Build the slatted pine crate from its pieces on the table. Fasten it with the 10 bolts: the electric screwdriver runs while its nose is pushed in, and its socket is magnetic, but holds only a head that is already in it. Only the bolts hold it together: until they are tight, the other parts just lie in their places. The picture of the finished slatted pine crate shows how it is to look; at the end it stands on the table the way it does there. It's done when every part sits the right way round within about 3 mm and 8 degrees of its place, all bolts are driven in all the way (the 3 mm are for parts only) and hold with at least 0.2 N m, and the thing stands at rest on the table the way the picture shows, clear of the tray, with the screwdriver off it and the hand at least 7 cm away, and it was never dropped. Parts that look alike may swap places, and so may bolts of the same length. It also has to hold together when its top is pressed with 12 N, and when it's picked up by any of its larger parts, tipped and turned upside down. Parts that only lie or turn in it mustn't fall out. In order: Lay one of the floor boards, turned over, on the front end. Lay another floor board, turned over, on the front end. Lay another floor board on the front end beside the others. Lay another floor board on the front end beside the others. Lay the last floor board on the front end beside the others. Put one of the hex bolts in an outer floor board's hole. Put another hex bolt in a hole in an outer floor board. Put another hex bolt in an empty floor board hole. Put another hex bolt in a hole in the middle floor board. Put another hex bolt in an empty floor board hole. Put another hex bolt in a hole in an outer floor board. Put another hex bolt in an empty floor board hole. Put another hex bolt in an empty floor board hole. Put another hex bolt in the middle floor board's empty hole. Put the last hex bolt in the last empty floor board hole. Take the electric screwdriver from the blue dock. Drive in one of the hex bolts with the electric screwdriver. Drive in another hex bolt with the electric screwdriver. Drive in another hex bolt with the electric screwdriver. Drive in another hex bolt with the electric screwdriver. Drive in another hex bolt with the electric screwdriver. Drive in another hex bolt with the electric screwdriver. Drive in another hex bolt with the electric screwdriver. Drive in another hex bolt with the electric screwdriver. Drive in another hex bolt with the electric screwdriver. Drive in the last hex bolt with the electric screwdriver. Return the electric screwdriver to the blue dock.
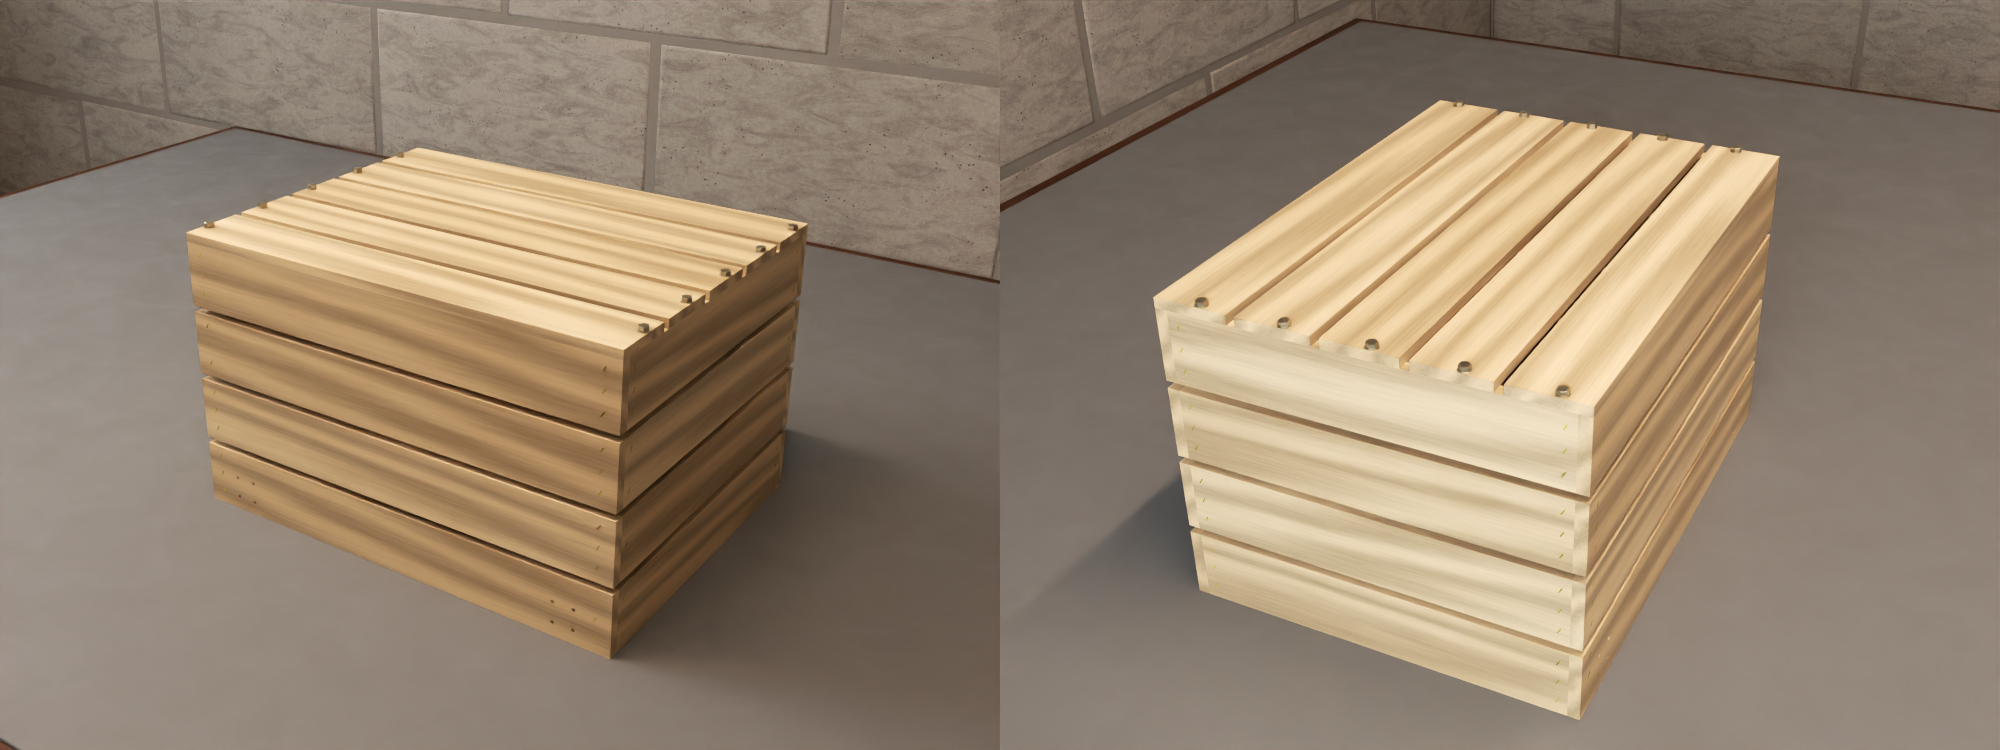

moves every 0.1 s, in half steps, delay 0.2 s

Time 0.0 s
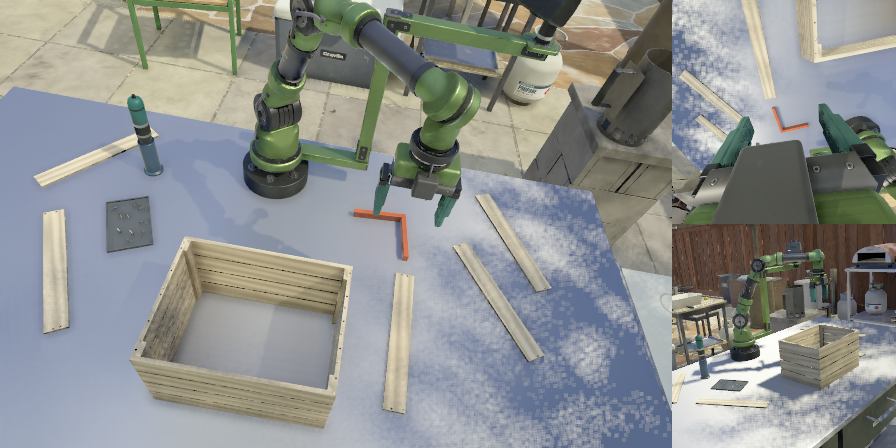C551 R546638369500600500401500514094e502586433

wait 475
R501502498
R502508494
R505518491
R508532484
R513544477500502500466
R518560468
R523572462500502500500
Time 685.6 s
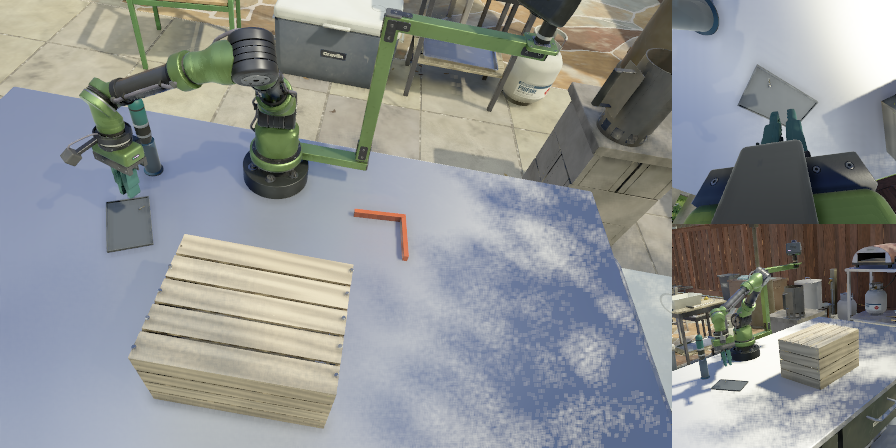C551 R409689416501600493586496449011e477598409

R500524511504504500500
R501514503502502501500
hold
R500502500
hold
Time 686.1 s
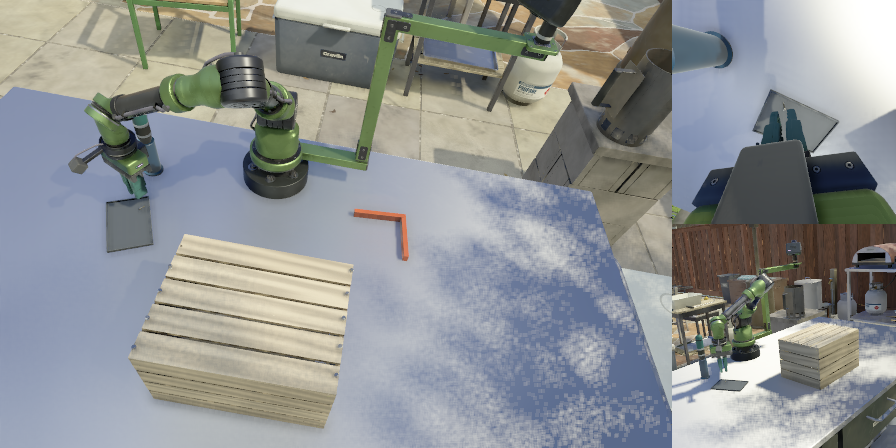C551 R409697423502600503581500441011e474604403

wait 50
R497506497500498500500
R493514491500496500500
R489524485500494500500
R488536481500492500500
R489536483500494500500
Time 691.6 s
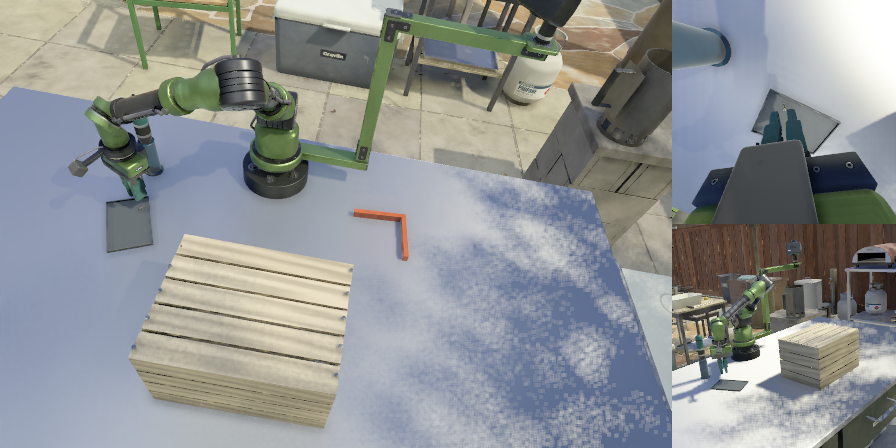C551 R408699422502600503582500443011e473605402

R493530489500496500500
R495524496
R499518497
R500514500
R500512500
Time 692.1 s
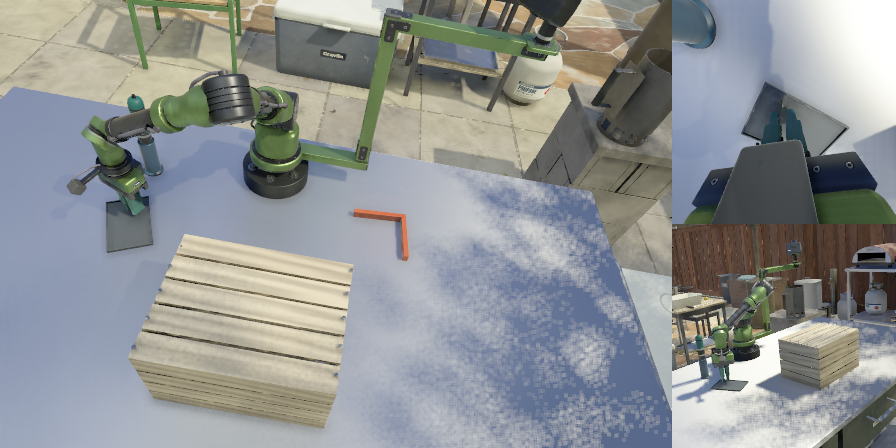C551 R406708419503600504584500446011e469611399

R500508500
R500504500
hold
hold
hold
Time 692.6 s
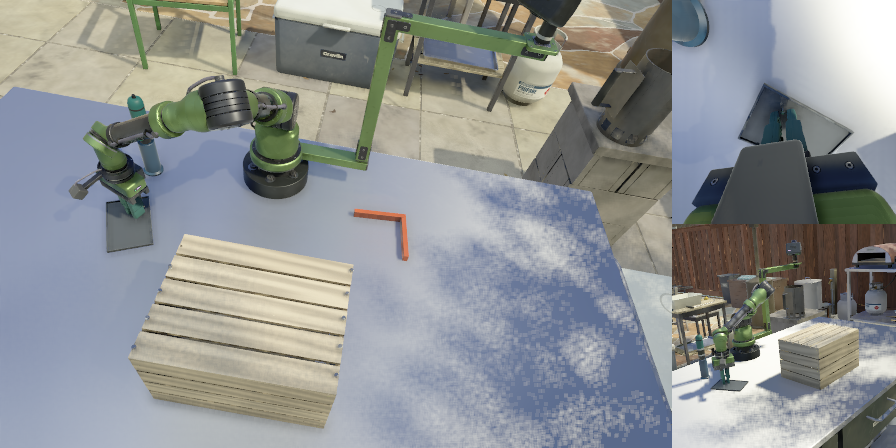C551 R406710419502600503584500446011e468612398

hold
hold
hold
hold
hold
hold
hold
hold
hold
hold
hold
R500502500500500500489
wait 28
R502500501
R502494501
R501486498500498500500
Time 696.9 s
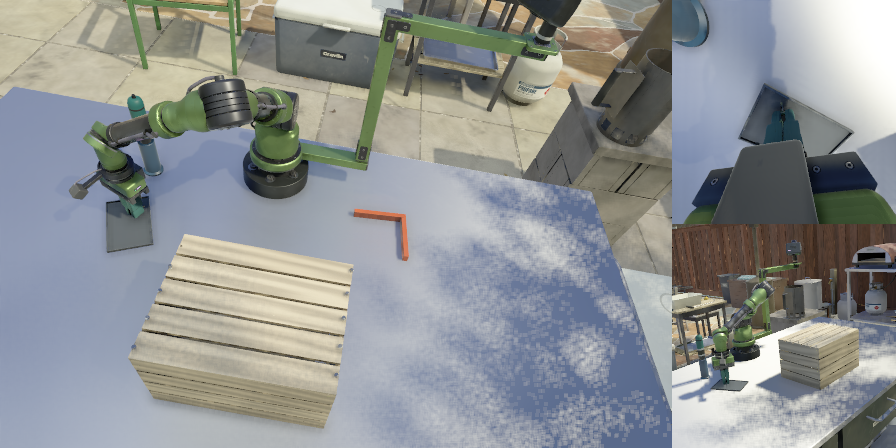C551 R406710419502600503584500446006e468612398

R503474493496494499500
R507464486490490498500
R514452473482484497500
R520444463475476497500
R527438450468466494500
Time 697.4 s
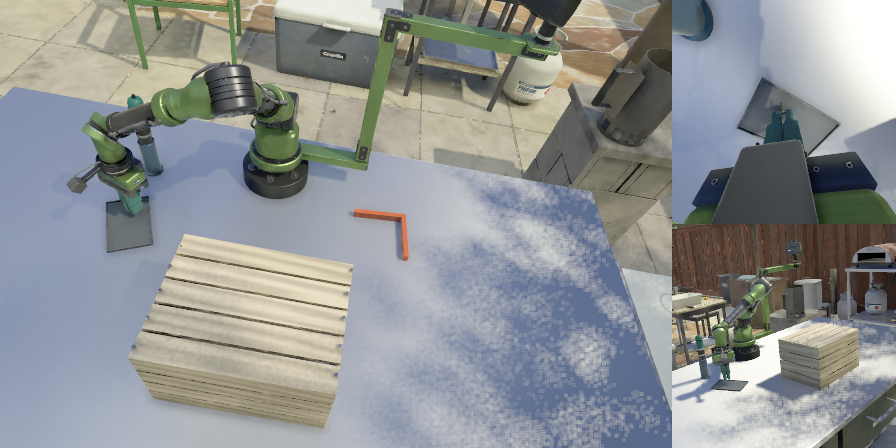C551 R407704416503600498587497451006e470608401

R532438442462460494500
R539438436458458493500
R545436436456456492500
R549436437453456493500
R552436441454456491500
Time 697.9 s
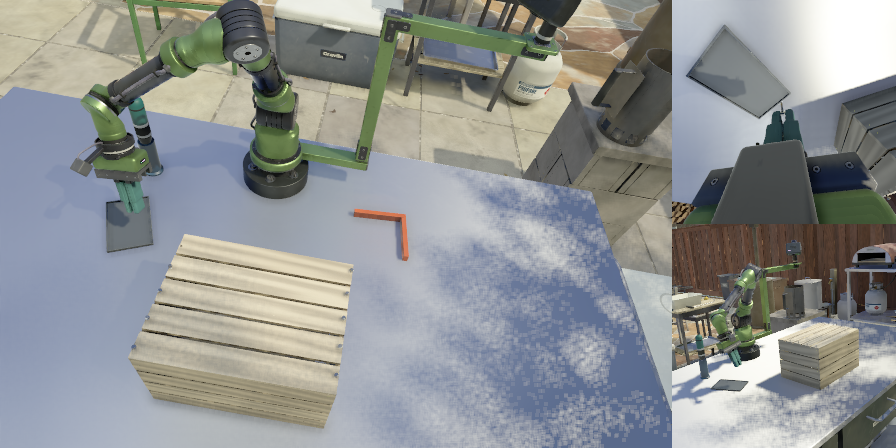C551 R416687402513594468597482487006e473592418

R554436441454458491500
R555436444453460489500
R559438445453460489500
R562438448453460489500
R565438452452462486500
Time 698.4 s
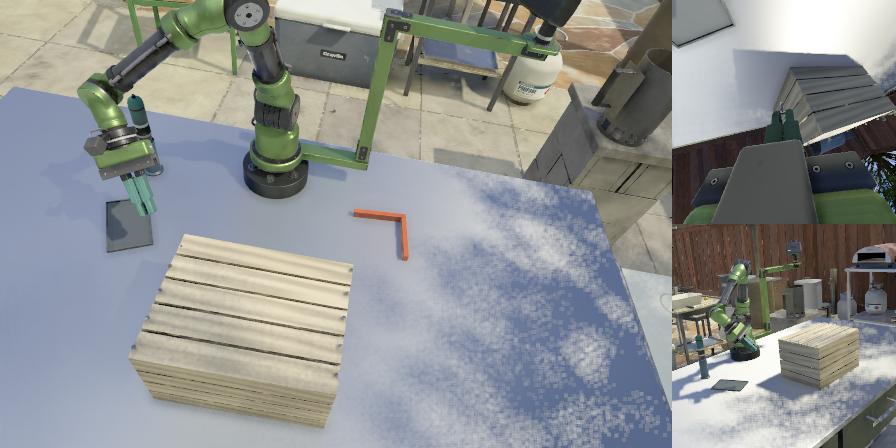C551 R430670386538572442592479534006e471585432

R564440455452464484500
R562444461455468483500
R559452467459470485500
R551468472466476487500
R540484479474482490500
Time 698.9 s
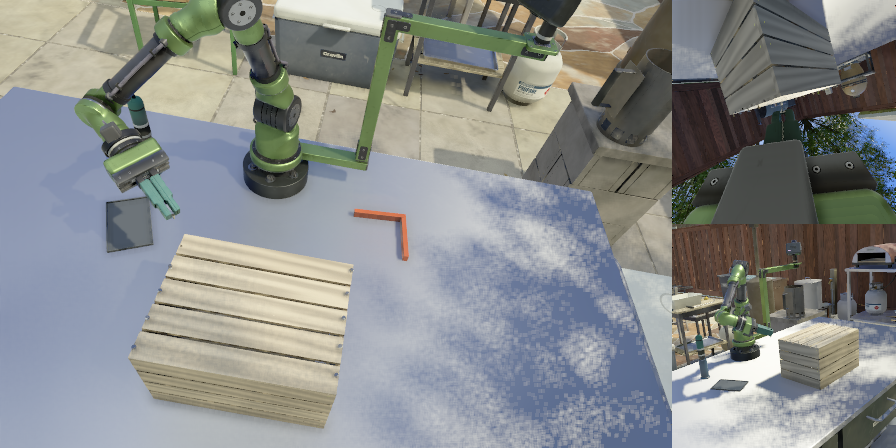C551 R447654374566538435572491568006e468586433

R528498487482488491500
R518506492488492493500
R508512496494496498500
R503512499
hold
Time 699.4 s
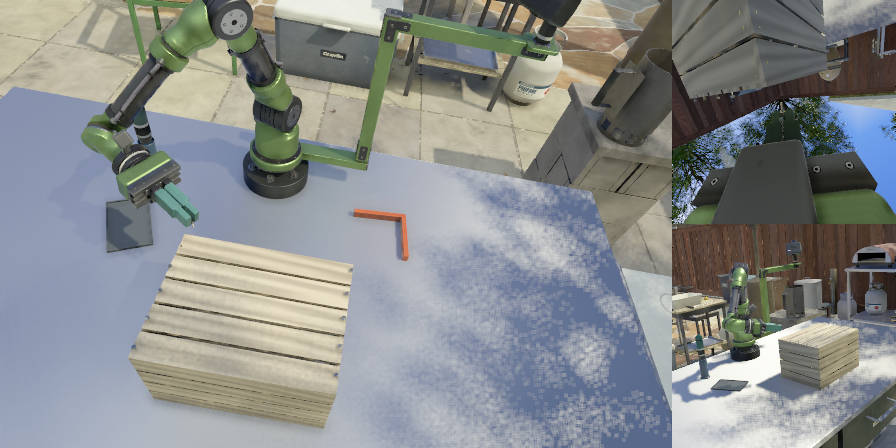C551 R456652369577520439562500578006e464588429

hold
hold
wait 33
R496504494
R490506486
R481508476
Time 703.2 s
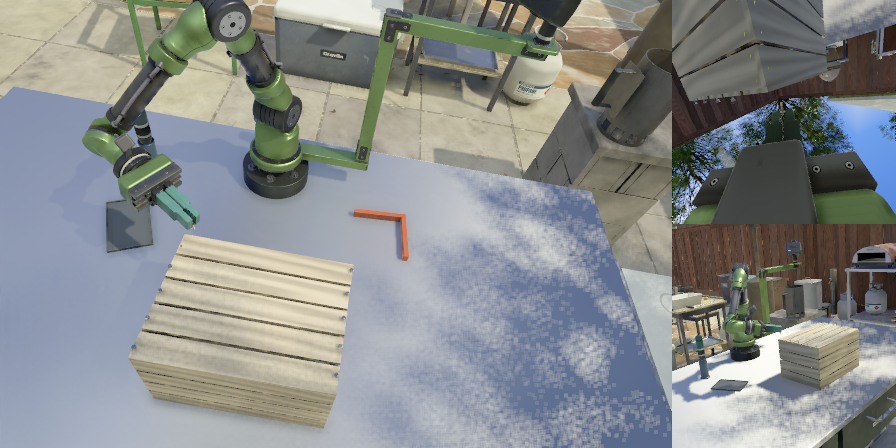C551 R456653369577521439562500578006e464589428

R476510472
R481514476
R489514485
R494510493
R498508499
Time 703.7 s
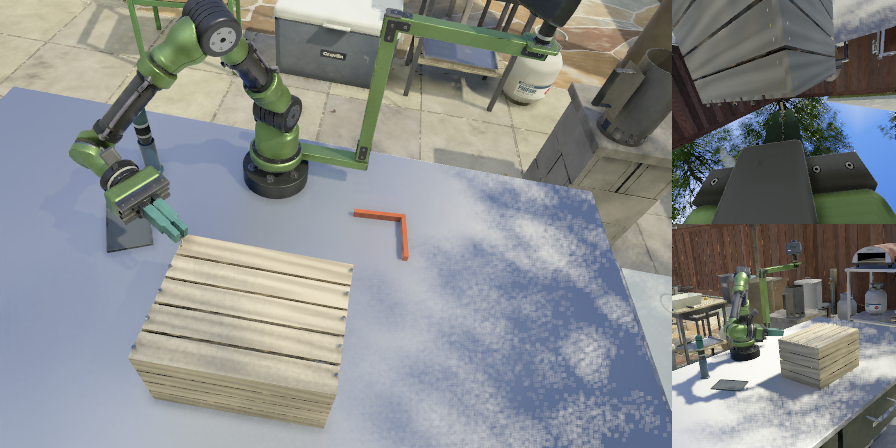C551 R451656363577521440562500579006e460593423

R500506500
R500504500
hold
R498502499
R501502498
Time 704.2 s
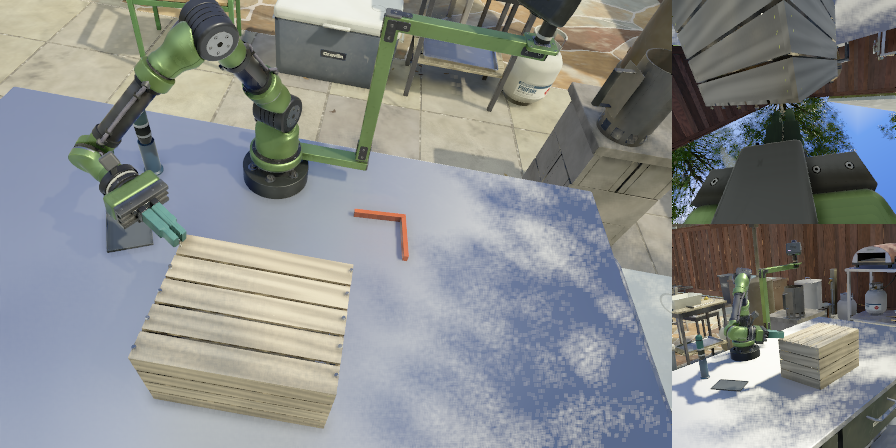C551 R451658363577521439562500579006e459594422

R504502500
R504500501
R499500504
R497500501
R497500497
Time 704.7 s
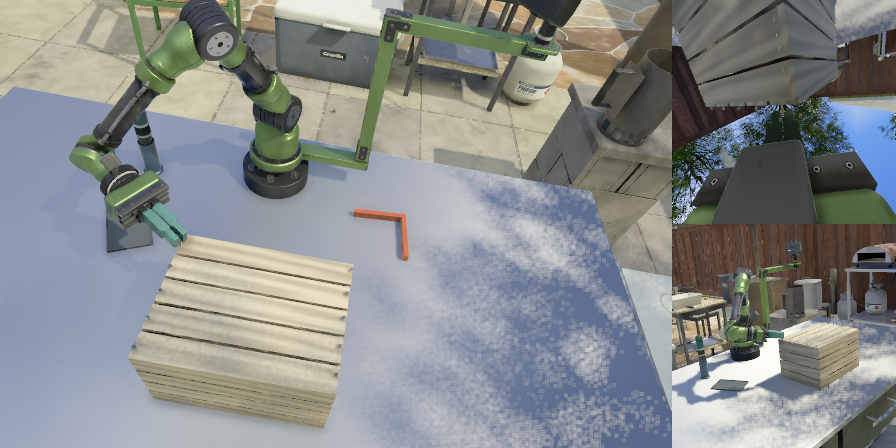C551 R451658363577521439562500578006e459594422

R501500498
R504500500
R502500501
R499500504
R499502502
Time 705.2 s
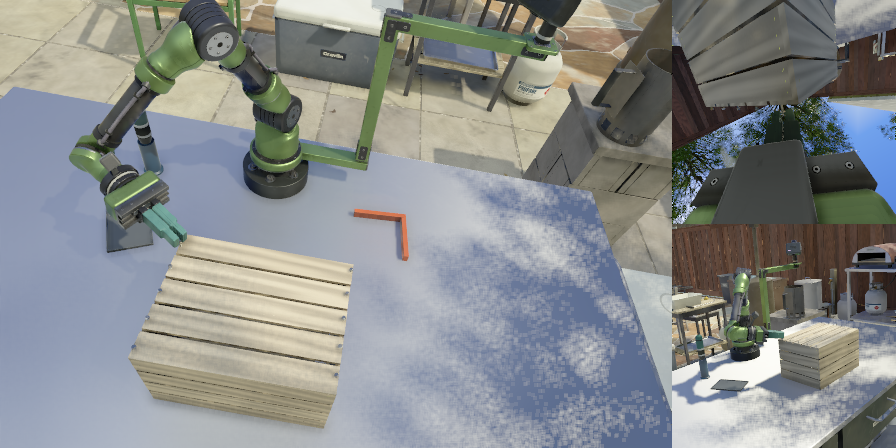C551 R451658363577521439562500578006e459594422

R500504500
R501502498
hold
hold
hold
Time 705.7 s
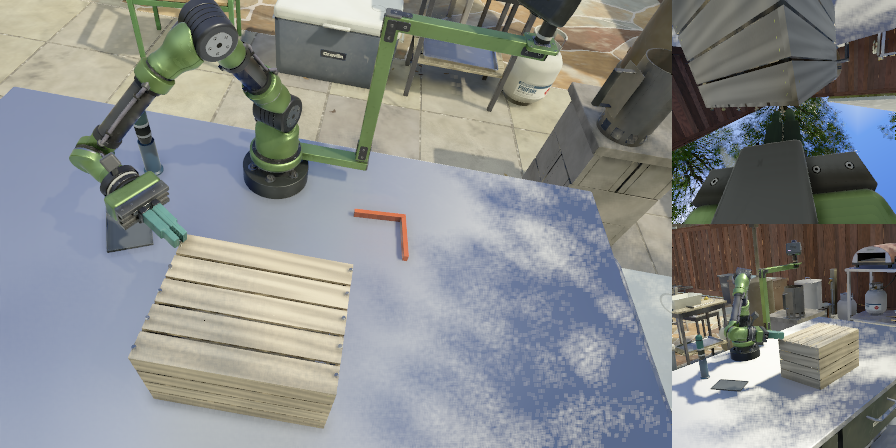C551 R451658363577521439562500579006e459594422

hold
hold
hold
R500502500
hold
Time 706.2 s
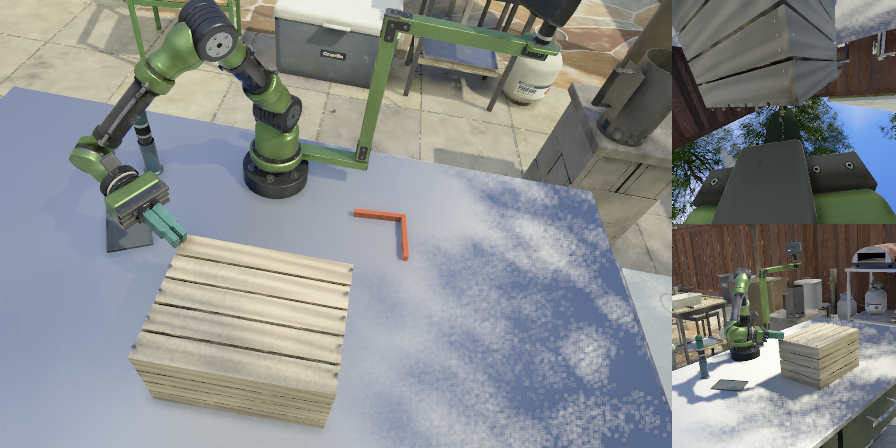C551 R451658363577521439562500579006e459594422

hold
hold
hold
R500500500500500500515
R500500500500500500505
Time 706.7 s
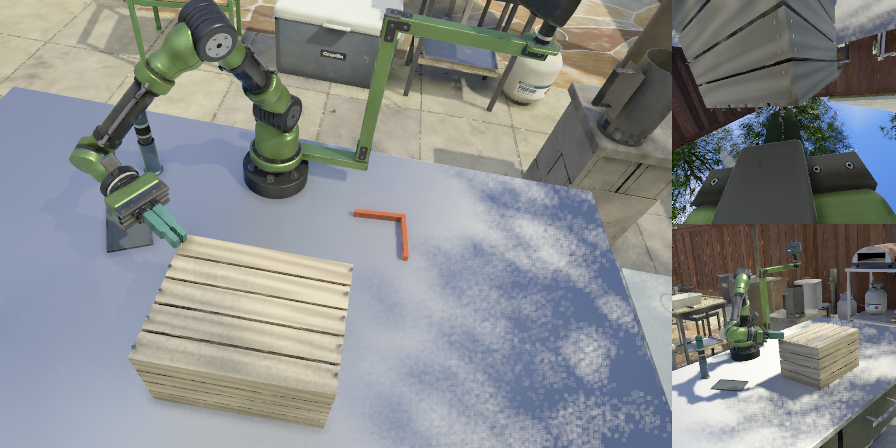C551 R451659363577521439562500579006e459594421

hold
hold
hold
hold
hold
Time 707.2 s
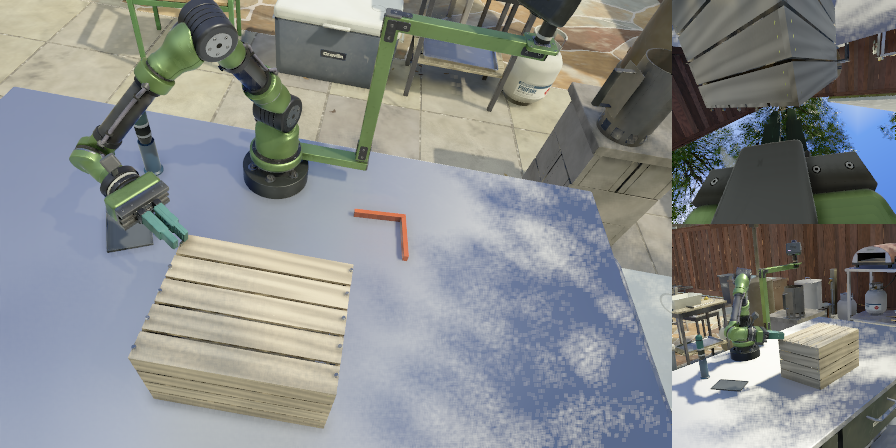C551 R451659363577521439562500579011e459594421

hold
hold
hold
hold
hold
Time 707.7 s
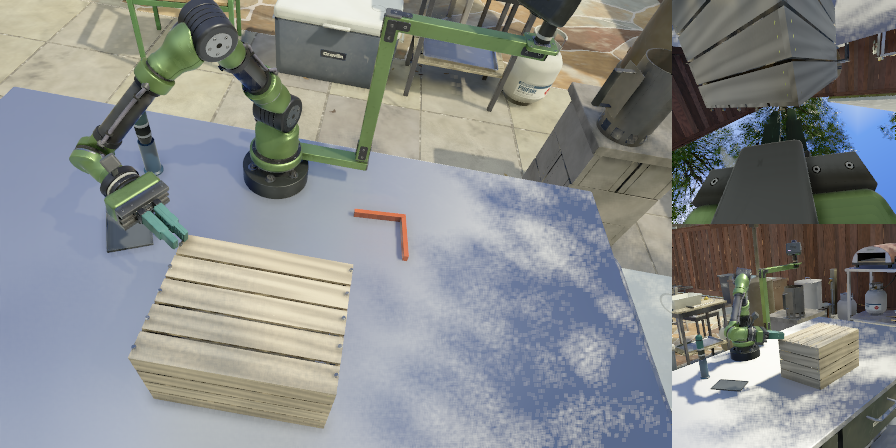C551 R451659363577521439562500579011e459594421

hold
hold
hold
hold
hold
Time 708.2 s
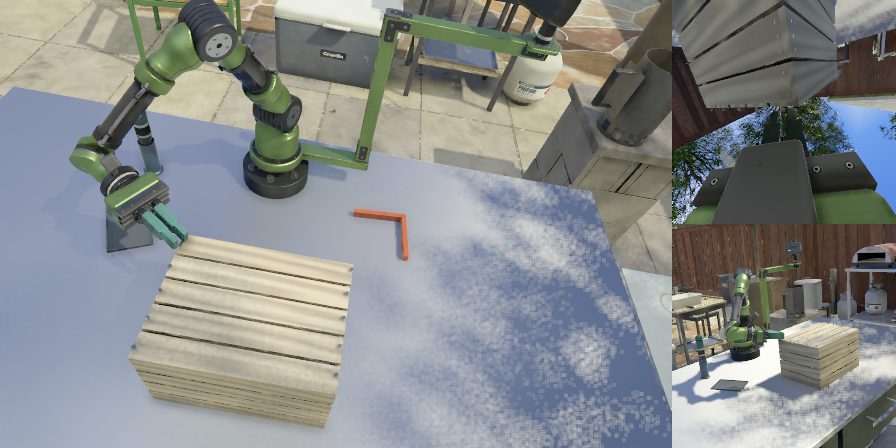C551 R451659363577521439562500579011e459594421

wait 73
R498496499
R498490499
R497482503501502503500
R490474509503504510500
R480466518504508518500
R468460529508514529500
R457458540514518537540
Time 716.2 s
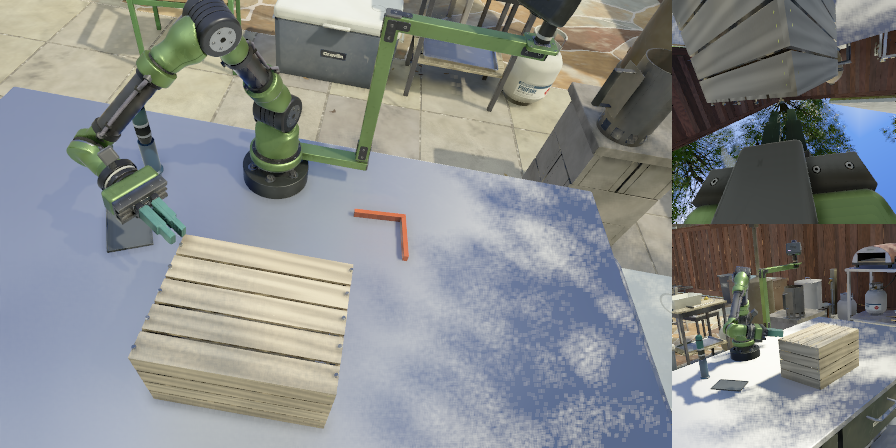C551 R450655364575524438563501578011e461592424

R449462549519522548540
R444466558523524553540
R440466563526524555540
R442468568532524552540
R446472571536522552538
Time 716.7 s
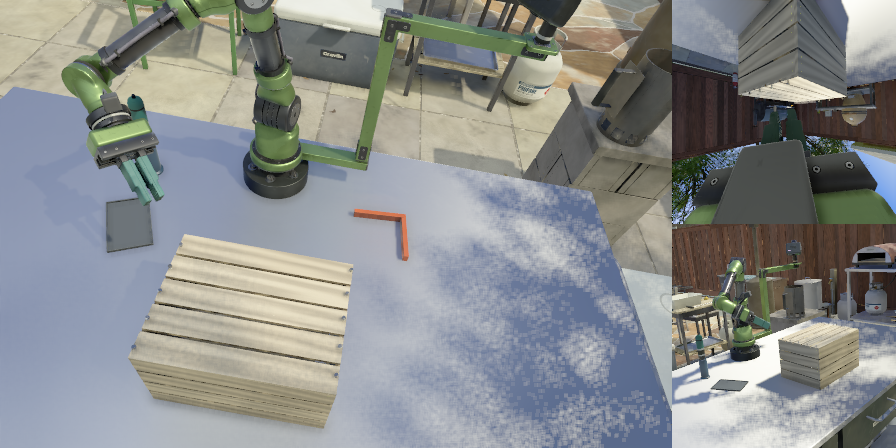C551 R438645375549556433572517567018e474581444

R449482573539522551500
R453492574542522548500
R460504579546520543500
R465516583550520538500
R468524584553520535500
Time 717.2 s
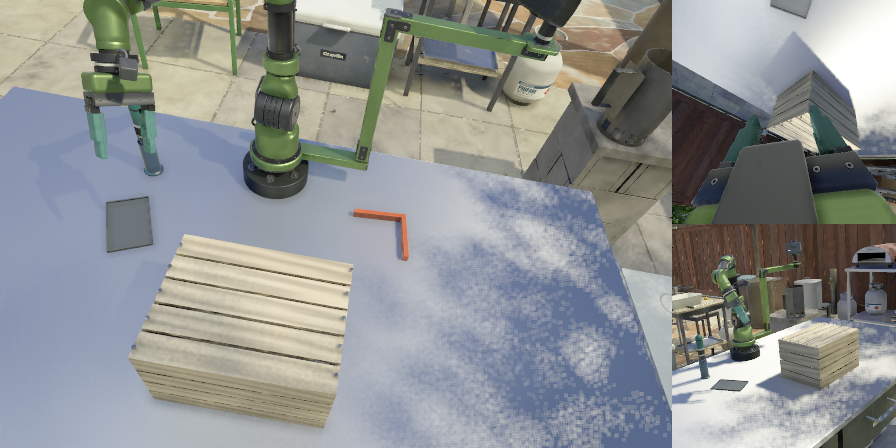C551 R424639395501588453574531560070e484580470

R472530586555520531500
R480532588559520526500
R485532591561520521500
R492532591560520516500
R496536590560520512500
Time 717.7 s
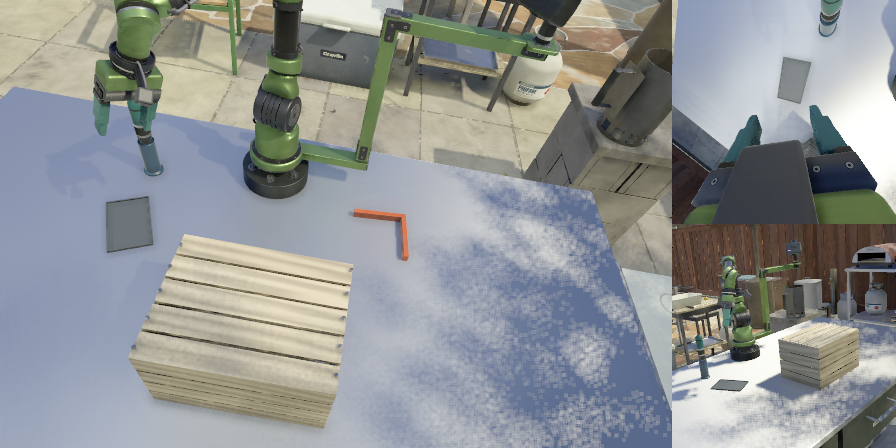C551 R415644417467594500575526561070e488580472

R497538587557518508500
R497540578547516505500
R493540564533512502500
R492536550521508501500
R491528535513504500500
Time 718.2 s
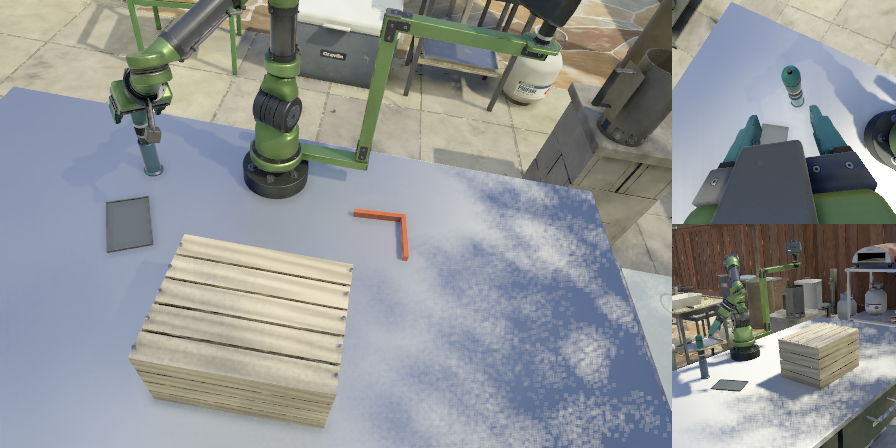C551 R413653440461577550583505556070e485579463

R493520523
R496514511
R499506504
hold
hold
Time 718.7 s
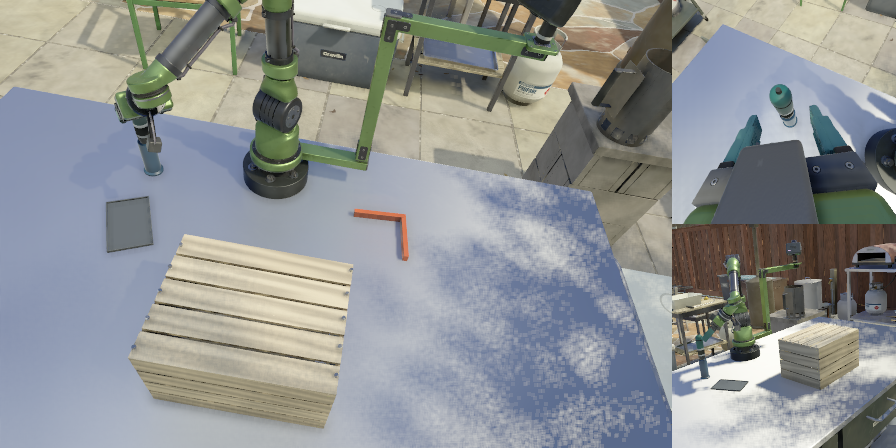C551 R411660449463571560585500553070e482579459

hold
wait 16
R497502501
R495508507
R493516514
R485528524
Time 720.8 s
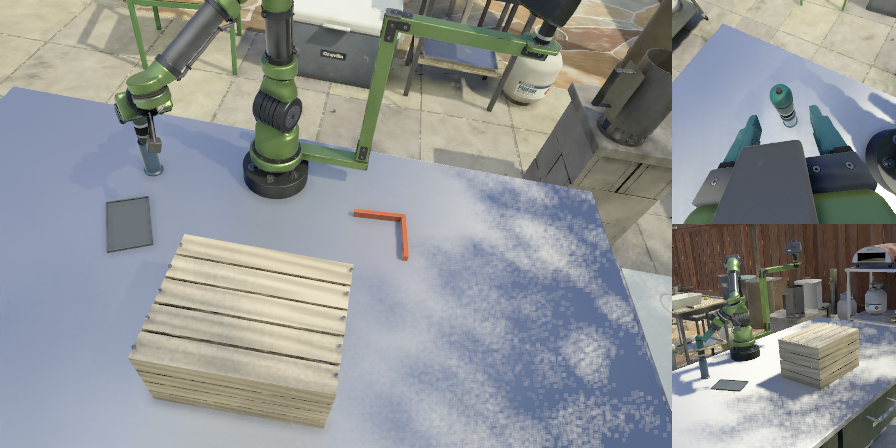C551 R411661449463571560585500553070e482579459

R479540533
R477546538
R477544538
R482536532
R487528523
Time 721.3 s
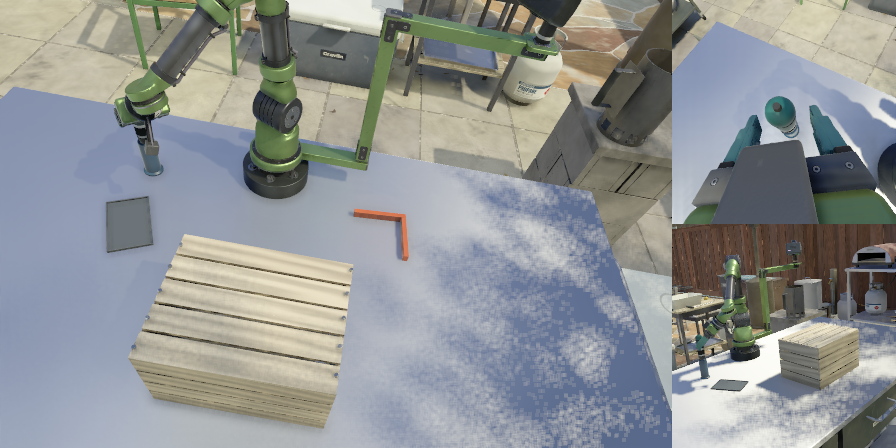C551 R406670457463571560585500553070e479580455

R491516514
R495508509
hold
hold
R500500500500500500460
